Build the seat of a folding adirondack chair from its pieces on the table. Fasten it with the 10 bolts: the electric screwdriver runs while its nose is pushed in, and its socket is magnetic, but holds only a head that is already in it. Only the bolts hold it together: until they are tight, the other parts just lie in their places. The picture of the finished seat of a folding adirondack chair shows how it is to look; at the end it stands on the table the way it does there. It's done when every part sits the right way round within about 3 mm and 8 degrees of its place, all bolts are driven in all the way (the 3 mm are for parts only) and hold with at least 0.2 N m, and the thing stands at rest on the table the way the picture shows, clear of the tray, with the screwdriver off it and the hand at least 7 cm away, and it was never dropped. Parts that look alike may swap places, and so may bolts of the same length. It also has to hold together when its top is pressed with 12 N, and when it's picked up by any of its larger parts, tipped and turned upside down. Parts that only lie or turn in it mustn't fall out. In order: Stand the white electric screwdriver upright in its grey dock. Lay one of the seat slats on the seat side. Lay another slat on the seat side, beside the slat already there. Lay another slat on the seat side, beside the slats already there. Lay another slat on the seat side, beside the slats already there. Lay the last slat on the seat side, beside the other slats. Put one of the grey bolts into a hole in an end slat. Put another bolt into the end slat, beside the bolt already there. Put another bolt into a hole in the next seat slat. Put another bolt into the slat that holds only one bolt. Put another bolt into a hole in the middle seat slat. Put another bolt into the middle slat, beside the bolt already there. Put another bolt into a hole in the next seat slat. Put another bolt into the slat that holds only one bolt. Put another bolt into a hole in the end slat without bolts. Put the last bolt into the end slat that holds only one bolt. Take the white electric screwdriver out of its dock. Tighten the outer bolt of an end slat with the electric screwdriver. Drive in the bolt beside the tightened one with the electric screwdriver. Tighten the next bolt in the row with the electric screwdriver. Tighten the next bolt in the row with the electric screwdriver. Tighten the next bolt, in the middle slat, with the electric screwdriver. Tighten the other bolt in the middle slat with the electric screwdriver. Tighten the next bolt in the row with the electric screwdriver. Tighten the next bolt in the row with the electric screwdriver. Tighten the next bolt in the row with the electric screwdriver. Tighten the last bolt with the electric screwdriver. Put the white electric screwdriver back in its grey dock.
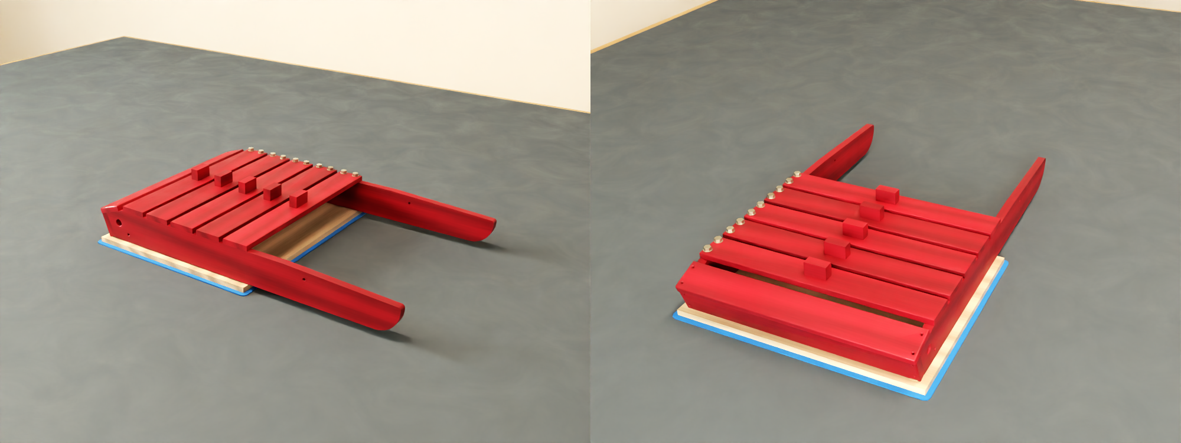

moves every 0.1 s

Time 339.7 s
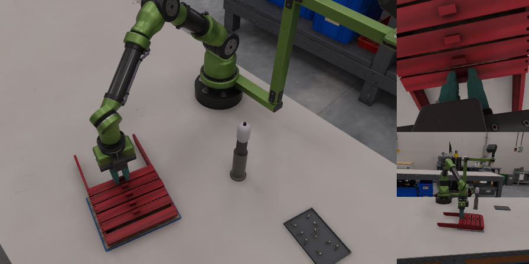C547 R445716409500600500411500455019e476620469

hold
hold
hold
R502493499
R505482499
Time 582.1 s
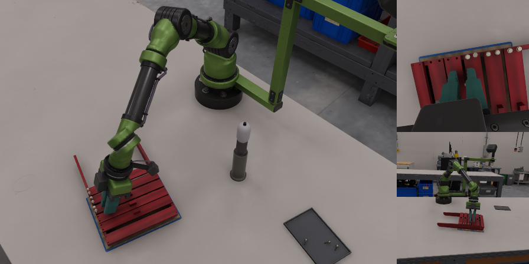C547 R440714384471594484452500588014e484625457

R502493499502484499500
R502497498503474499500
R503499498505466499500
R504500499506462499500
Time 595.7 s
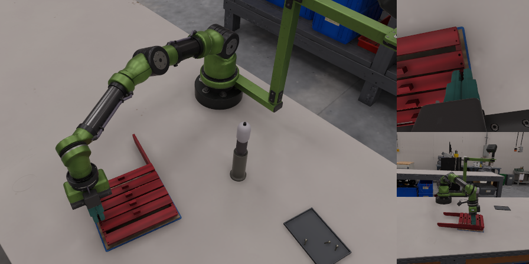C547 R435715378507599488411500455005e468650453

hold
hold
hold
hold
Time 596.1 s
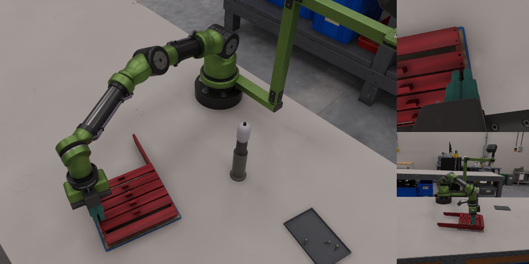C547 R435715378507599488411500455005e468650453

hold
hold
hold
hold
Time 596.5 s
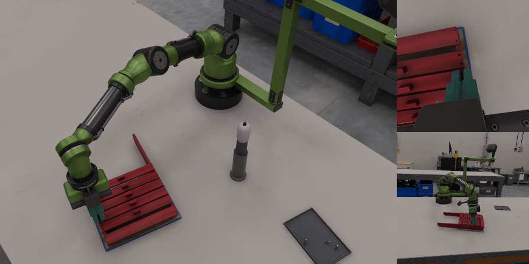C547 R435715378507599488411500455005e468650453

hold
hold
hold
hold
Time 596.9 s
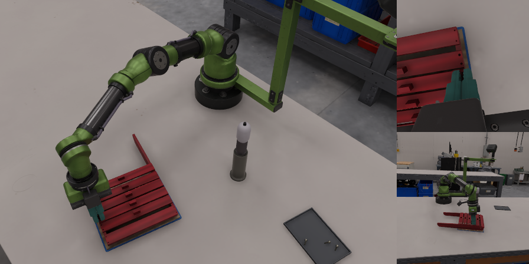C547 R435715378507599488411500455005e468650453

hold
hold
hold
hold
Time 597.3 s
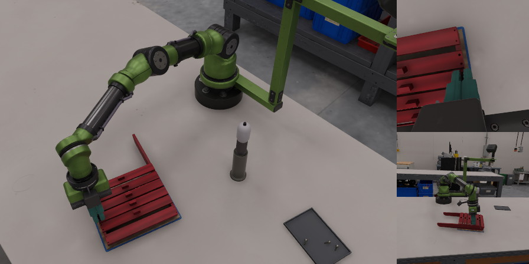C547 R435715378506599488411500455005e468650453

hold
hold
hold
hold
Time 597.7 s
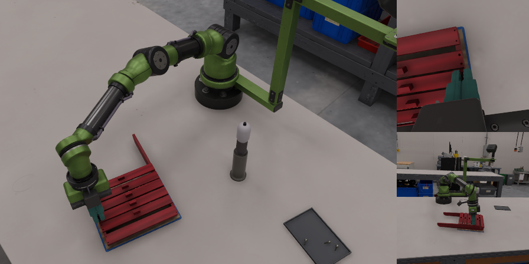C547 R435715378506599488411500455005e468650453

hold
hold
hold
hold
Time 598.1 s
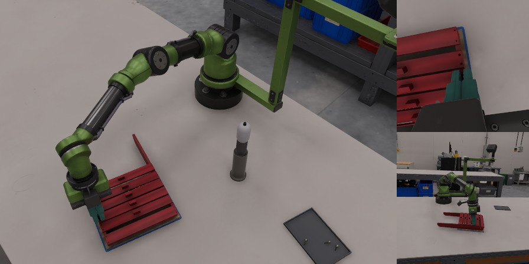C547 R435715378506599488411500455005e468650453

hold
hold
hold
hold
hold
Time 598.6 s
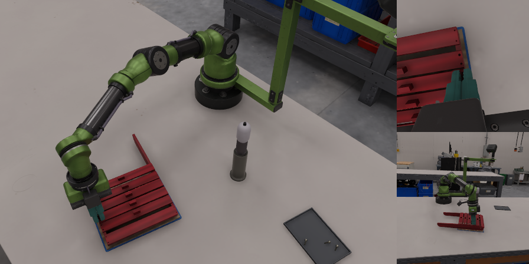C547 R435715378506599488411500455005e468650453

hold
hold
hold
hold
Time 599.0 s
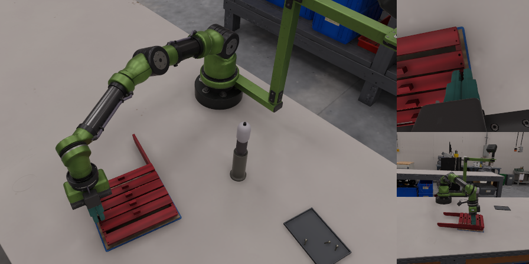C547 R435715378506599488411500455005e468650453

hold
hold
hold
hold
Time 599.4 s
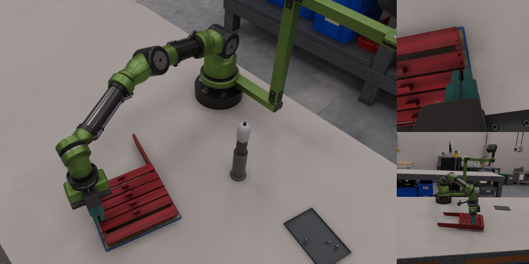C547 R435715378506599488411500455005e468650453

R500500500499500500514
R500500500499500500506
hold
hold
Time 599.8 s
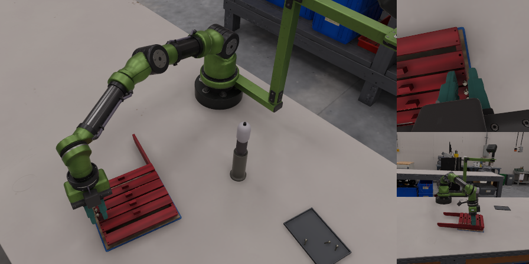C547 R435715378507599487411500454019e468650453

R500500500
hold
R500498500
R499495499
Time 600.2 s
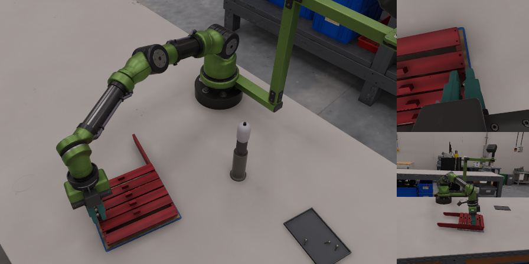C547 R435715378507599487411500455011e468649453

R500489499
R504483500501502500500
R515481500502508499500
R532487500504519497500e507477506
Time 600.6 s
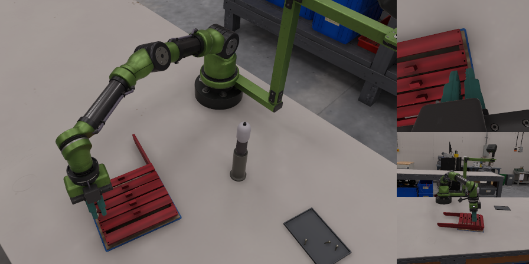C547 R438708378506599488409501459011e470646453

R544494500505527496500
R549498499505531497500
R551500499506532497500
R553501498506532498500
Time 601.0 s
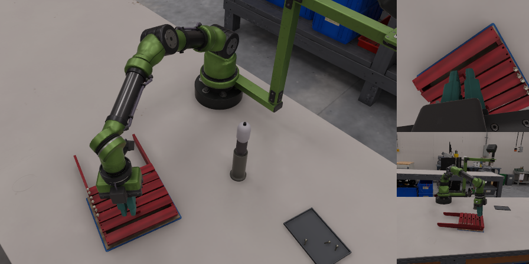C547 R458707377507600493400507502011e476636454

R553502498506532498500
R552502499506532499500
R551502501505532500500
R551502503505532501500
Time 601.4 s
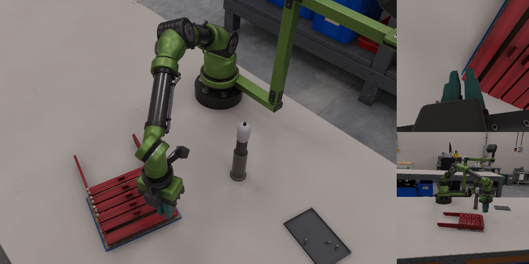C547 R481708377506600499412506548011e487630452

R551502503505533501500
R551502502505533501500
R550502502504532502500
R550503501504532503500
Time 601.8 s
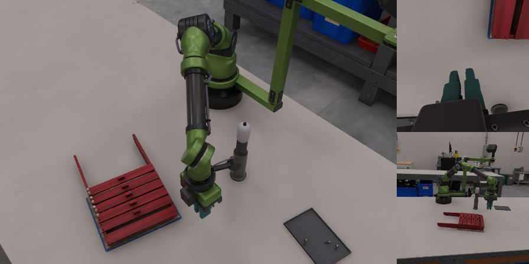C547 R503709378504600503445500583011e499626450

R550503500503532503500
R551504499503532504500
R551504499502532505500
R551503499502532505500e530508493
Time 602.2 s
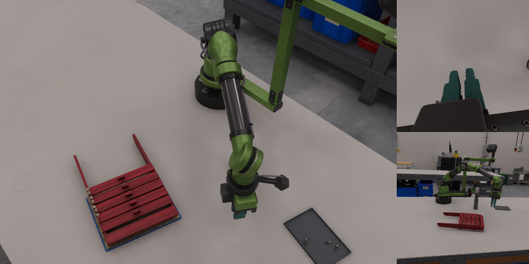C547 R525710377500600507490493599011e513628446

R549503500501533505500
R549503500501533505500
R549505500500532506500e528516493
R550507500499531506500e524521491
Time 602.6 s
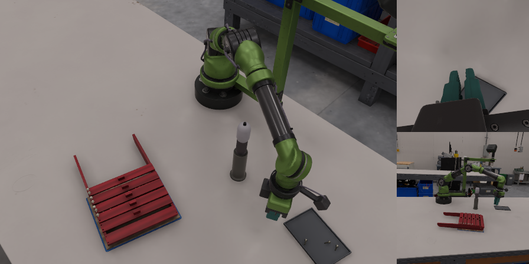C547 R547712377496599510538493592011e526634443

R549508499499531506500e523526491
R546508499498530506500e524529491
R535510499498524505500e518527493
R518515499499512502500
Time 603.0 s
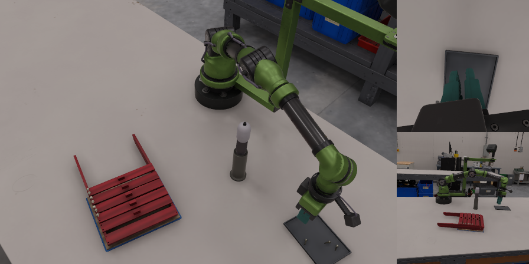C547 R566715377491599511573499569011e536645439

R505515499e499511496
R501508500
hold
hold
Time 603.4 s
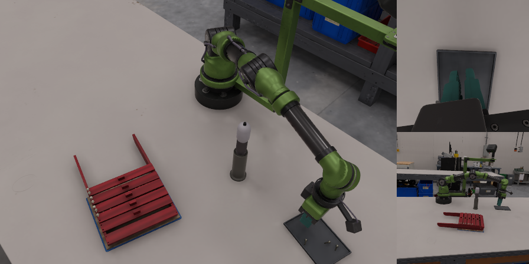C547 R567719377492599511574499567011e536648438

hold
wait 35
R500500500500499501500
R499499498498492502500e498500500
R499498496497485502500
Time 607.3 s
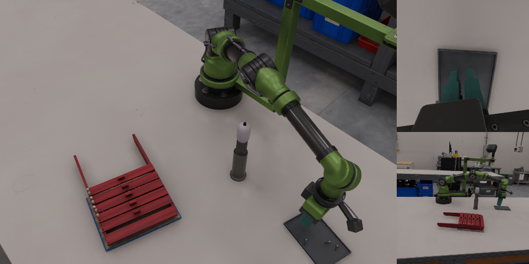C547 R567719377490599509571501570011e536648438

R498498494496477503500e494498499
R498498494496472505500e492498499
R497497493496470506500
R498496493496469507500
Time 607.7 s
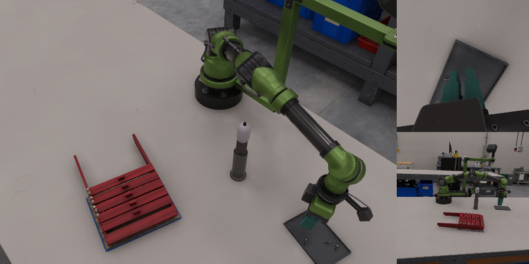C547 R566718374482598498539509592011e533646438

R498497492496469507500
R498497492497469507500
R498496492498469508500e495492502
R498496493498469509500
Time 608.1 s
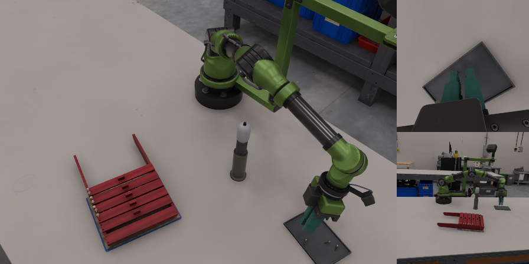C547 R565717371476595483491515598011e532642440

R499496493498470509500
R499496493498470509500
R499496493498470509500
R499497494499470510500
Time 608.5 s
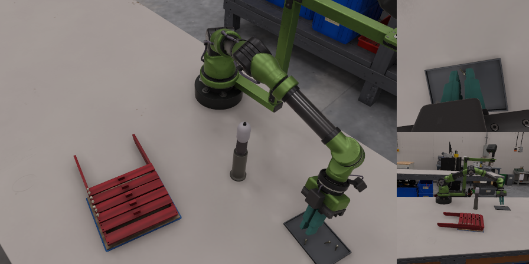C547 R565715368474591468447514583011e530638441

R500497494499470510500
R500499494499470510500
R500499495498472510500e491494502
R500502496498476509500
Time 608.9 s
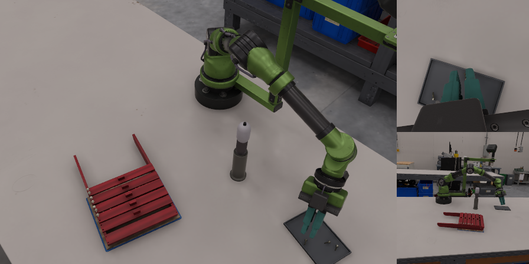C547 R564714365477587455414504552011e528635443

R500509496499486506500
R500514497
R500511498
hold
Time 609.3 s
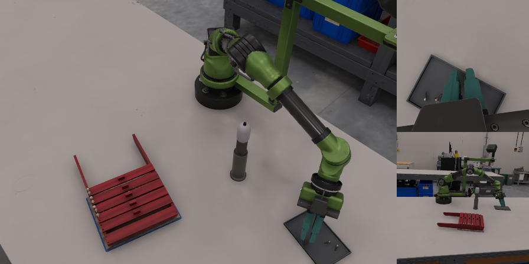C547 R564719364479585452409500540011e527636442

R500500500
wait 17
R500501500500499500500
R501506501
R501510501500499500500
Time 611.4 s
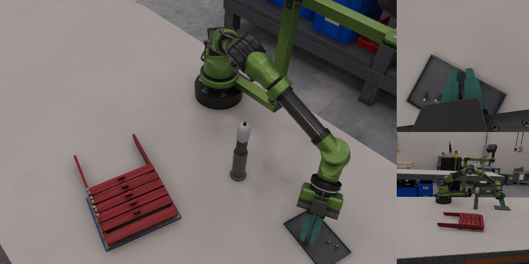C547 R564720364479585452408500540011e527637441

R501511501
R500509500
R500507500
R499506500
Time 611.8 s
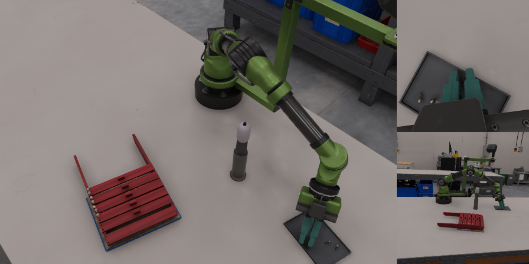C547 R564724364479585452408500539011e528638441

hold
hold
hold
R500500500500500500489
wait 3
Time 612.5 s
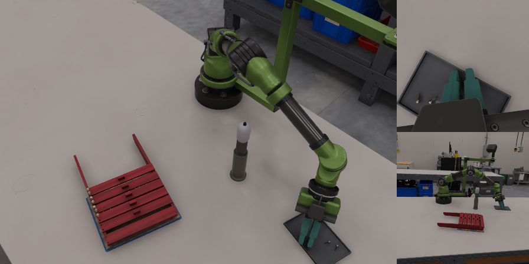C547 R564724364479585452408500539007e528639440

hold
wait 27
R500491500
R499479501
R488471503500502500500
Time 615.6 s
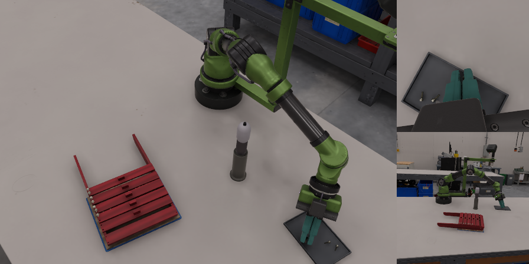C547 R564720365479585451408500539006e527636442

R475469504501504500500
R467467505501505500500e477477513
R466466506500506500500
R463467506500507500500
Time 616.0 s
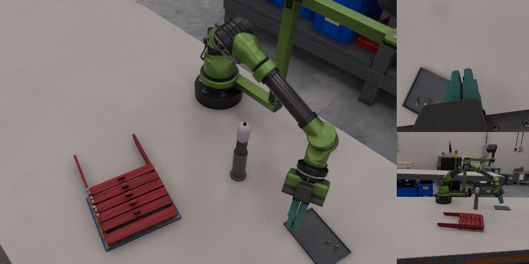C547 R552706367476585453411500546006e519626447

R459470507500507500500
R455474507500507500500
R455478506501507501500
R453481506501508501500
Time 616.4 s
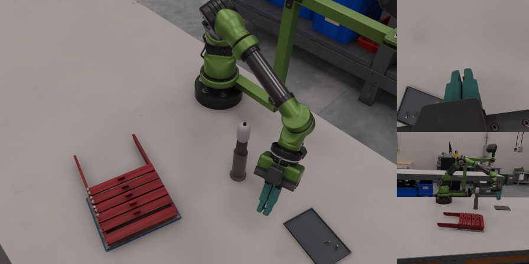C547 R533694370472585456416500555006e510617456

R450483507500508500500
R448484508500508500500e479488519
R447485510500508500500
R448489509500508500500
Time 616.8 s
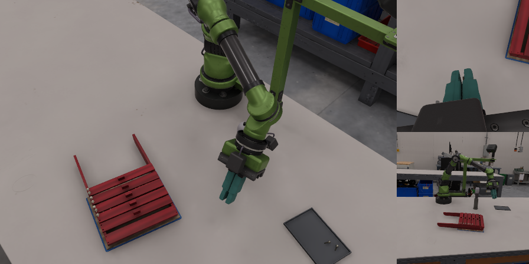C547 R511687373467585460423501564006e502612464

R450493507500508500500
R450496506500509500500
R450499507500509501500
R449503507500508501500
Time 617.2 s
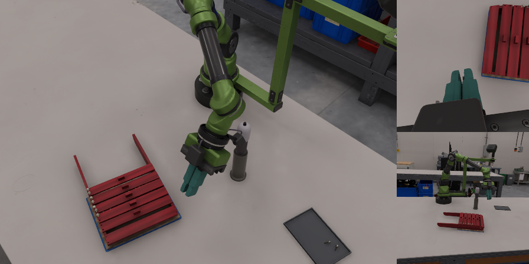C547 R489685376462585464432500573006e496610469

R448507508500508500500
R449510508500508500500e481506502
R450510507500508500500
R452513507500508500500
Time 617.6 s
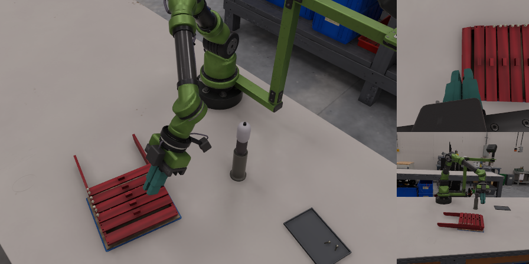C547 R467689380458585469441500581006e489612470

R454518508500508500500
R457524508500508501500
R460528507500507501500
R465528507500505500500
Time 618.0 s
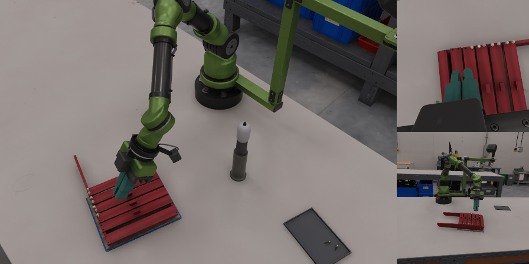C547 R448699383454585474451500587006e482617468

R471525507500504500500
R482522505500503500500
R493520502
R500513500
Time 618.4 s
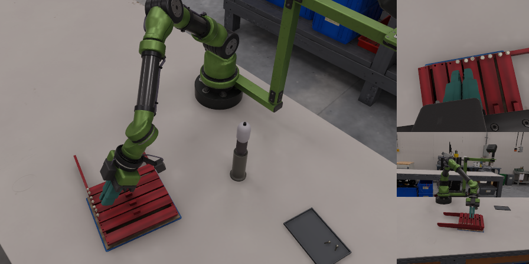C547 R440709385453585476455500589006e478622465

R501506500
hold
hold
hold
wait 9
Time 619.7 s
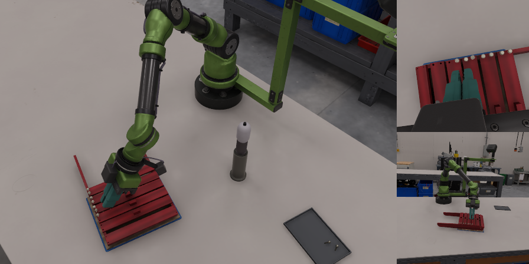C547 R440710385453585476455500589006e478622465

R500504500
R501509500
R501510500
R500508499500500500515
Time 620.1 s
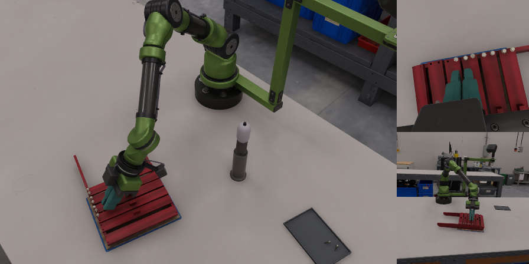C547 R440713385453585477455500589006e478623464

R500505499500500500508
hold
hold
hold
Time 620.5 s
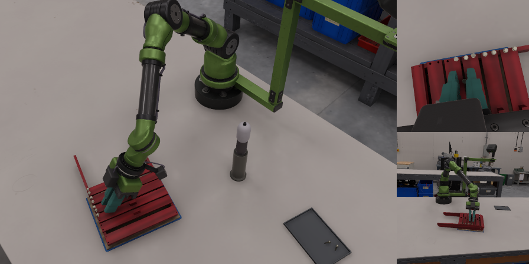C547 R440714385453585477455500589014e478624463

R500496500500498500500
R500491499501495500500e495498507
R500492498503486499500
R500497497506476498500
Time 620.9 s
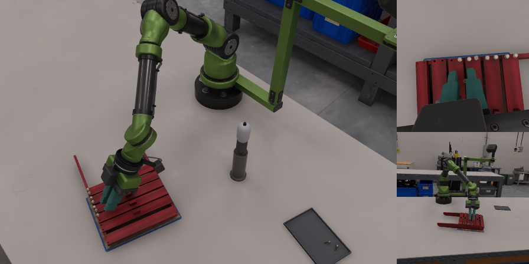C547 R440712384458586473442497581014e475623466

R502500497508468497500
R503500497509463497500
R503500498509460497500
R503501498509460497500
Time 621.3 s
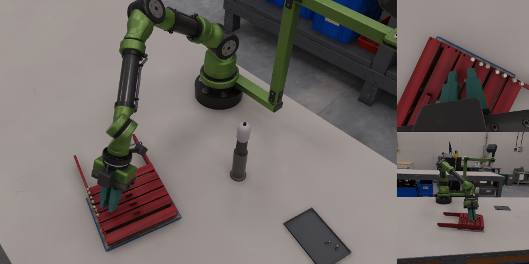C547 R441712383479592467408493538014e466627472

R502501498509460497500e476525506
R502501499510460497500
R502501500509461497500
R503502500508463497500
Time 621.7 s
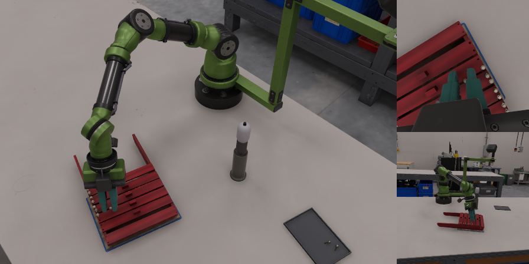C547 R442712383502597474402497481014e458637472

R502502501507470498500
R502500500505478499500
R500500500503488500500
R500500500501495500500
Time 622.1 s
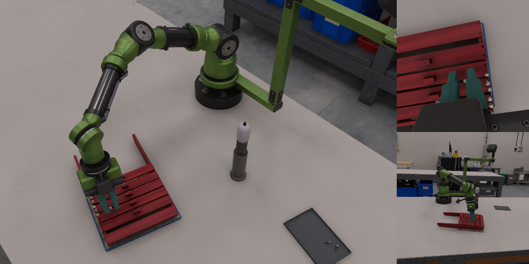C547 R443712383510598482411501455014e459643467

hold
hold
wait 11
R500502500
R499505501
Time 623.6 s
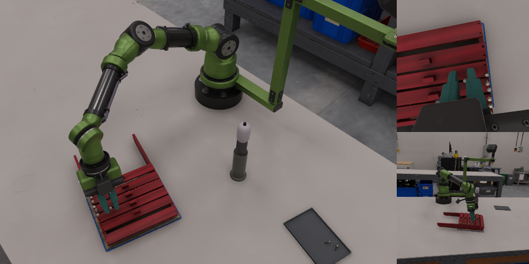C547 R443712383510598482411501454014e459643467

R499507502
R499506502
R500504501
R500503500
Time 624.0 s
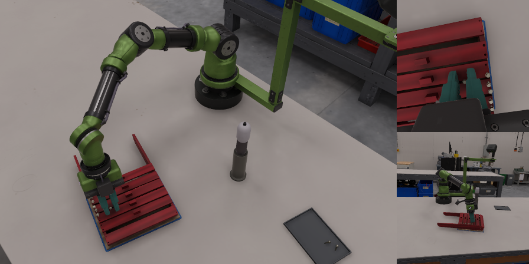C547 R442715384510598482411501454014e458644467

R500502500
R500501500
R500501500
hold
hold
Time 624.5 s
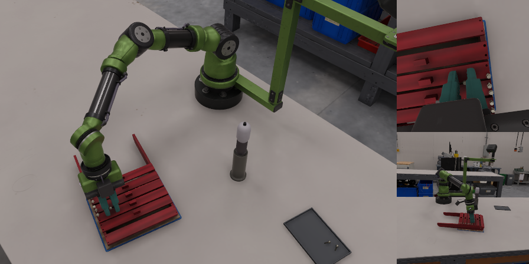C547 R443716384510598482411501454014e458644467

hold
hold
hold
hold
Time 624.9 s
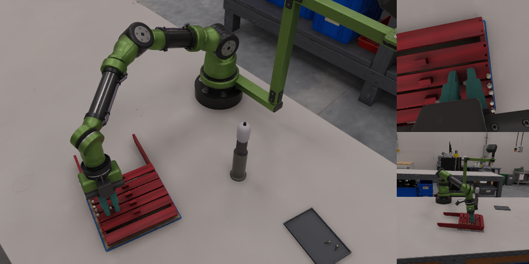C547 R443716384510598482411501454014e458644467

hold
R499500500500501500486
hold
R500500500
